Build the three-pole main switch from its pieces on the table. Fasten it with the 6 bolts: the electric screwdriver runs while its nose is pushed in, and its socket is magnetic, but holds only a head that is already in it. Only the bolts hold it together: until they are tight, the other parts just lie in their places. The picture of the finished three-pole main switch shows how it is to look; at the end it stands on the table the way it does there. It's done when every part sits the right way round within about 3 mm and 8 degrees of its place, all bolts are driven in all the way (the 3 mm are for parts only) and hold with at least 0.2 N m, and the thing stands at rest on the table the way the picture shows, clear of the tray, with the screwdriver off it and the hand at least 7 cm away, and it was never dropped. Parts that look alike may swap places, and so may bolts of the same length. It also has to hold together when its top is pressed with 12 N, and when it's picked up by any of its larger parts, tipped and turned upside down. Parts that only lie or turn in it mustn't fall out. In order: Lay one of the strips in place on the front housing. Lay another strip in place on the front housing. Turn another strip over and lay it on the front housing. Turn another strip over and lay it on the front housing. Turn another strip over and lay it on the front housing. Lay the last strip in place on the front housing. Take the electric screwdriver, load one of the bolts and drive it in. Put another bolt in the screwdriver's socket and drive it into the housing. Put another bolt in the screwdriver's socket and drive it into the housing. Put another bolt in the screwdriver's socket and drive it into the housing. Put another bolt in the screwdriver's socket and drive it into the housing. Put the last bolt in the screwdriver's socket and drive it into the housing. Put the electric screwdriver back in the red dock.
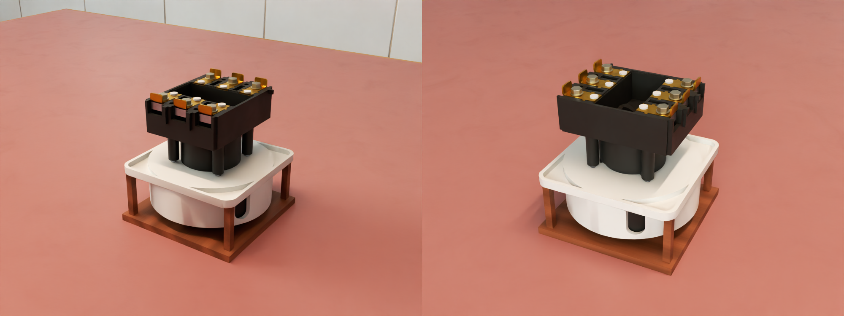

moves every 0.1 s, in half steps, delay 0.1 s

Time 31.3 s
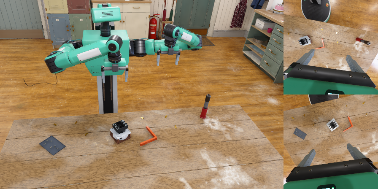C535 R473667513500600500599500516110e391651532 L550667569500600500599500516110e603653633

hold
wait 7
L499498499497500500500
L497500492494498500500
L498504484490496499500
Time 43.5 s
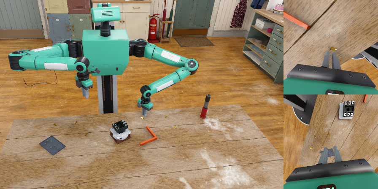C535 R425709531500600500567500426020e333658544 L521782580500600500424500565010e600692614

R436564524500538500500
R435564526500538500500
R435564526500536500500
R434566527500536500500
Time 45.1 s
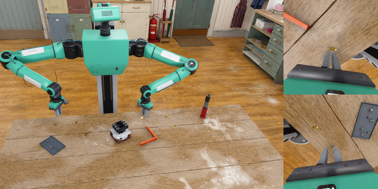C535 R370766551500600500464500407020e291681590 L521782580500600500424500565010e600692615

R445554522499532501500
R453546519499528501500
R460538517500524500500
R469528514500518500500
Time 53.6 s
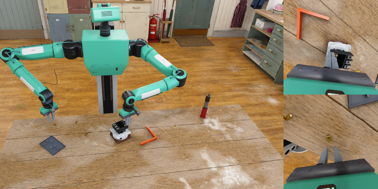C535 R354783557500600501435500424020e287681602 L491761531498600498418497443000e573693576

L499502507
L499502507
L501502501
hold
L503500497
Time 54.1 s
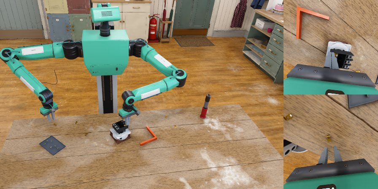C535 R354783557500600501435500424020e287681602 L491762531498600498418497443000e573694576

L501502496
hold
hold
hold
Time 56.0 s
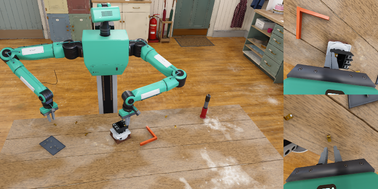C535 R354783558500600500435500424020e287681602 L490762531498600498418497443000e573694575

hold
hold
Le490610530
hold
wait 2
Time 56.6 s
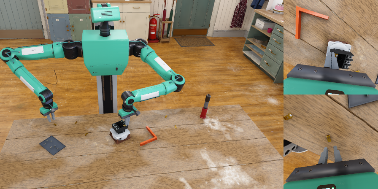C535 R353783557500600501435500424020e287681602 L490762531498600499418497443000e572707579

hold
hold
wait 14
L504502504
L506500506500500500514
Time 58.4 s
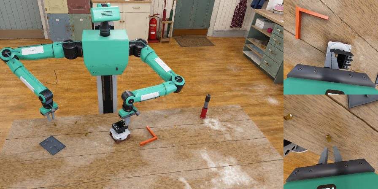C535 R354783557500600501435500424020e287681602 L490762531498600498418497443000e572707579

L507500507500500500508
hold
L504490504
L507476504500498500503
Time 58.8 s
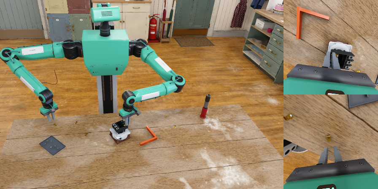C535 R354783557500600501435500424020e287681602 L491762531498600498418497443007e572707580

L528470511500490500500
L557474519501482499500
L581492529501474499500
L594512533500470500500
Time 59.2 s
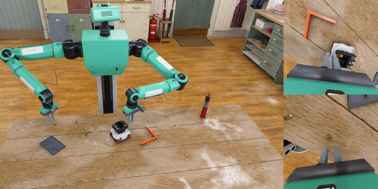C535 R354783557500600501435500424020e287681602 L499757534498600498424498435009e577705583

L598524535500468500500
L598526538503468500500
L598528535503468500500
L596528536501468499500
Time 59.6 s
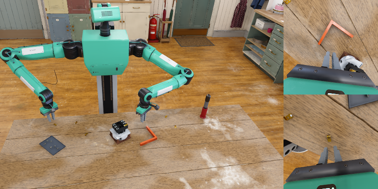C535 R354783557500600500435500424020e287681602 L519762541499600499441498419009e590704600

L596528536501468499500
L598528535500468500500e537476576
L598530532500468500500
L595530532501470499500
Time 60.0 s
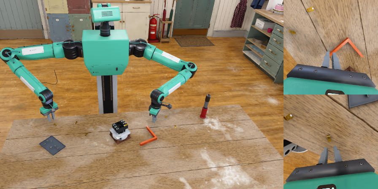C535 R354783558500600501435500424020e287681602 L540768548499600499462499408009e599701617

L594528533501470499500
L595528535500468500500
L592530535500468500500
L586530532501472499500
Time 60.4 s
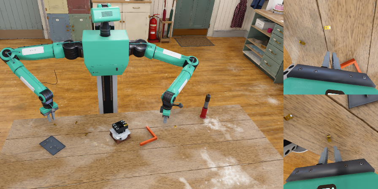C535 R354783557500600500435500424020e287681602 L560775555499600500484500401009e604696632

L574530525500476497500
L561528518500480497500
L545522514500486500500
L531516511500490500500
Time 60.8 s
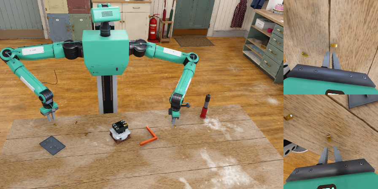C535 R354783558500600501435500424020e287681602 L575781560501600500500500400009e605693640

L517508508
hold
hold
hold
hold
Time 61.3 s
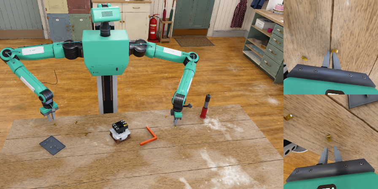C535 R354783557500600501435500424020e287681602 L578783561501600500504500400009e606692642

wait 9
L501502501
L504510499
L506516497500498500500
L504518499
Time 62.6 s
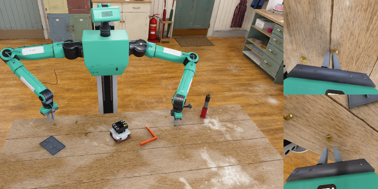C535 R354783558500600500435500424020e287681602 L578784560500600500504500400009e605693642

L503516500
L501514499
L500510500
hold
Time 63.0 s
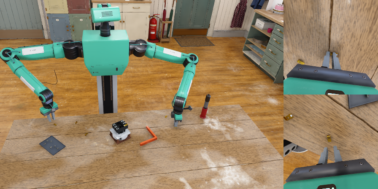C535 R354783557500600500435500424020e287681602 L579788560500600500504500400009e605695641

hold
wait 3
L501498501500500500491
hold
hold
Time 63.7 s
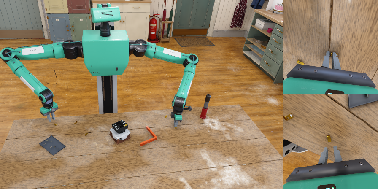C535 R354783557500600501435500424020e287681602 L579788560500600500504500400008e605695640

L499498501
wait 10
L499496501
L497484500
L493466499500502500500
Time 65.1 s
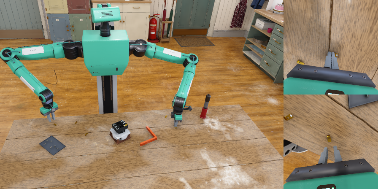C535 R354783557500600501435500424020e287681602 L579788560500600501504500400000e605695640

L473448496499508501500
L450440490499516501500e501488487
Re501496496 L425446485500522500500
L407454481500528500500
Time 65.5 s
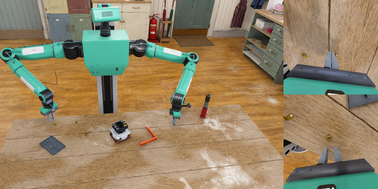C535 R354783558500600500435500424020e287682602 L573779559500600500498500400000e605692640

L398464481501530501500
L398470481501530501500
L398470481499530501500
L398470481499532501500
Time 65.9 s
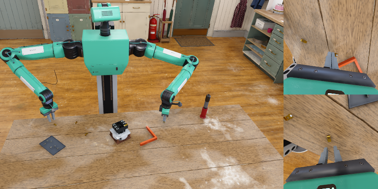C535 R354783557500600501435500424020e287681602 L553771554500600500478500403000e603695630

L398470481499532501500
L399468479499530501500
L399470482500530500500
L400470485500530500500
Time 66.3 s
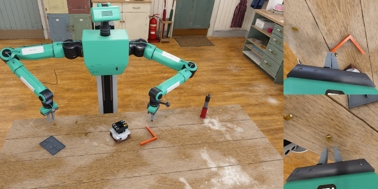C535 R354783557500600501435500424020e287681602 L532765550499600499456499410000e598701615

L398470486499530501500
L397470485500530503500e450510414
L401472484500530503500
L408476485499530501500
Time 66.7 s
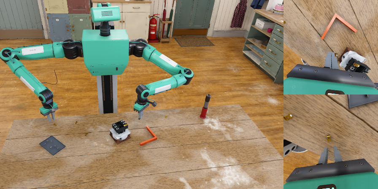C535 R354783557500600501435500424020e287681602 L510759546498600500437499422000e588704598

L421482486499526501500
L432492486499522501500
L443502489499518501500
L453510490499516501500
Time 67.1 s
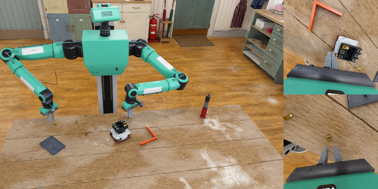C535 R353783557500600501435500424020e287681602 L492755542498600500423498436000e577706584

L466512495499512501500
L476512496500508500500
L489508500
L496502501
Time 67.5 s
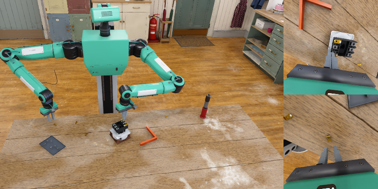C535 R354783557500600501435500424020e287681602 L484758541498600500418498443000e571708578

hold
hold
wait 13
L501502501
L501508501
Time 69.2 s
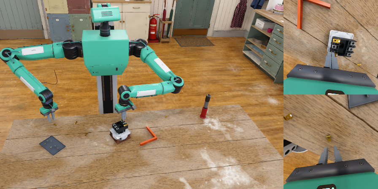C535 R354783557500600501435500424020e287681602 L483758540498600500418498443000e570708578

L501510501499498501500
L501508501
L503508503
L504504501
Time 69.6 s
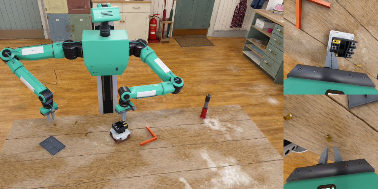C535 R354783557500600501435500424020e287681602 L483760540497600499418497443000e570709578

hold
L501498501
L499500504
L497502506
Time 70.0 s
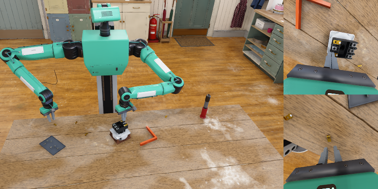C535 R354783557500600501435500424020e287681602 L484761540497600499418497443000e570710579

L499502504
L501502501
L504502499
L504502496
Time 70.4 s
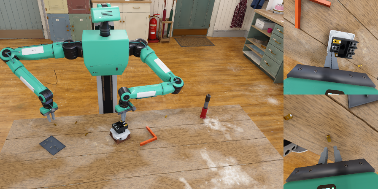C535 R354783557500600500435500424020e287681602 L483761541497600499418497443000e570710579

hold
L500502500
hold
L501500501
hold
L503502503
L506502503
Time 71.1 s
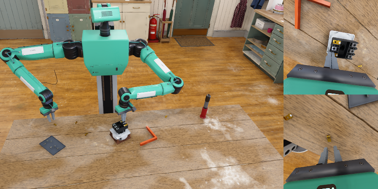C535 R354783557500600501435500424020e287681602 L483762540497600499418497443000e570710579

L507500504
L506502506
L501502504
L499502504
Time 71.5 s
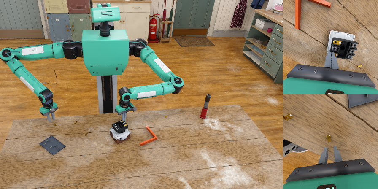C535 R353783557500600501435500424020e287681602 L484762540497600499418497443000e571710579

hold
L497502503
L497502500
L497502500500500500500
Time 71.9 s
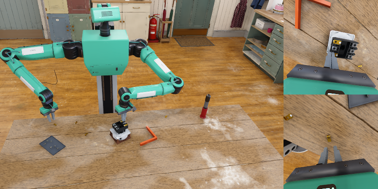C535 R354783557500600500435500424020e287681602 L484762540497600499418497443000e570710579

hold
L499500499
hold
hold
hold
